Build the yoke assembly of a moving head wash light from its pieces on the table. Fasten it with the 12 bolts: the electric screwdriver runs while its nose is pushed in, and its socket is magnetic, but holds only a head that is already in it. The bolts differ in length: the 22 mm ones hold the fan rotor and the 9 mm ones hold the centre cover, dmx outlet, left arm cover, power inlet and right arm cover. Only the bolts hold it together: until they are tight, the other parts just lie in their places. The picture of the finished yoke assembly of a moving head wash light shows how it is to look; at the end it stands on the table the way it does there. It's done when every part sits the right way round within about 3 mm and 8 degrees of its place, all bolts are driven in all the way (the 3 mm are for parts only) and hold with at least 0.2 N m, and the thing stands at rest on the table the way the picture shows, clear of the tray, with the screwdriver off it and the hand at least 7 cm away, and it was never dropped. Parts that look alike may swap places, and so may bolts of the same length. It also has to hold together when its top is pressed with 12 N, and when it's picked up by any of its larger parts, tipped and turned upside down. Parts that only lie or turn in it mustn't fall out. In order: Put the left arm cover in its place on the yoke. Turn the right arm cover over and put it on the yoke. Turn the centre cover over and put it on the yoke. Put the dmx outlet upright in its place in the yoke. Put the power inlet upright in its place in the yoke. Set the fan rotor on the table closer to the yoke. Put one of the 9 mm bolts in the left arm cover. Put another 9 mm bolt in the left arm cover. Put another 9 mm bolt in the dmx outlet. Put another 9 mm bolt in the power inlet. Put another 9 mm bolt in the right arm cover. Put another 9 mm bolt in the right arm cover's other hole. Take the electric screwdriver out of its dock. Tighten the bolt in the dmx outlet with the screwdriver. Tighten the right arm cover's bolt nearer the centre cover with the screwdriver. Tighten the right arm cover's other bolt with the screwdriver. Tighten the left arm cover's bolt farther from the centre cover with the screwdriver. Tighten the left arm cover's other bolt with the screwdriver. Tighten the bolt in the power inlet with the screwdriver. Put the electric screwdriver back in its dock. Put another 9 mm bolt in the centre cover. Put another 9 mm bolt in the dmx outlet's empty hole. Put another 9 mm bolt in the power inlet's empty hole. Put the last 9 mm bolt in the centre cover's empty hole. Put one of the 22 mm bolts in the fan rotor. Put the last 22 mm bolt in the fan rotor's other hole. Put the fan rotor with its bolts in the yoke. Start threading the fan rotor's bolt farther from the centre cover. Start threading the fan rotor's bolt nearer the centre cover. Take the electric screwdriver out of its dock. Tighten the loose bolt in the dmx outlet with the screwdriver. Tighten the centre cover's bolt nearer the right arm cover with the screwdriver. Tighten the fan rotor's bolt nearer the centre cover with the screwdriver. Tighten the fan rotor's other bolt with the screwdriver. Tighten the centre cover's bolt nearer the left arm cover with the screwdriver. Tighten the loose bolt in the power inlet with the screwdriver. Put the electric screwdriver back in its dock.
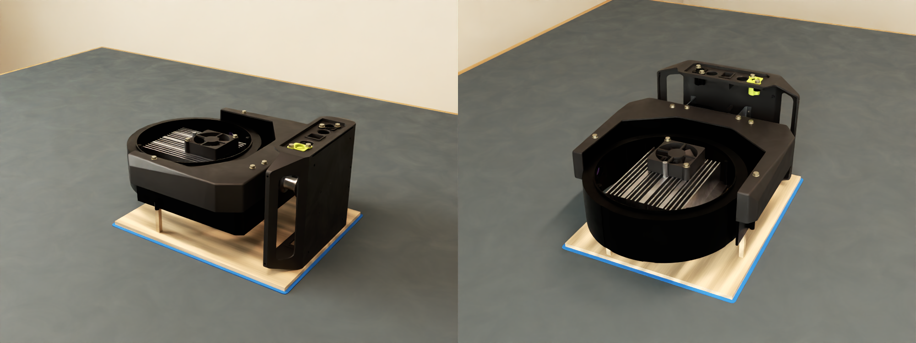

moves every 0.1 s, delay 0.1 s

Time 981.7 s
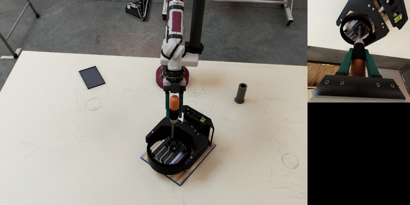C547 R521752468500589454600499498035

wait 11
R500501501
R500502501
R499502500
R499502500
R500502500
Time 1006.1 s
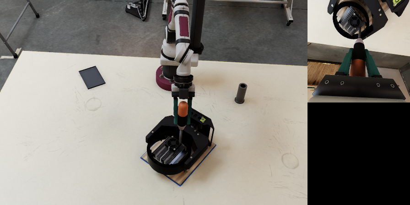C547 R529749459499588453600500498035

R535498534
R530500531
R520504521
R509508509
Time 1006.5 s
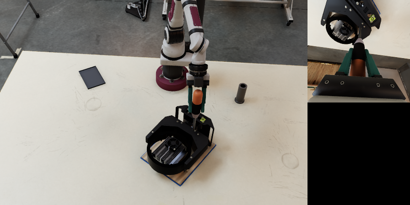C547 R543749472499588453600500498035

R503508503
hold
hold
hold
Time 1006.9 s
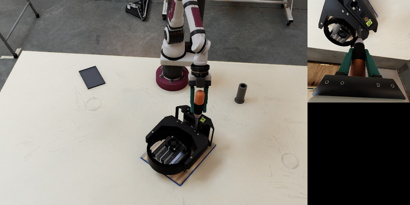C547 R544751474500589454600500498035

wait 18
R500500500
R500502500
R500503500
hold
R500501501
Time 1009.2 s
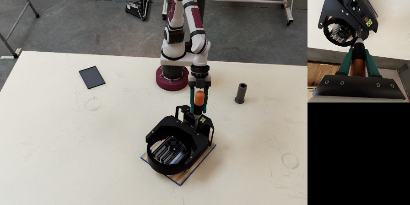C547 R544752474500589454600500498035

R500503500
hold
R500503500
hold
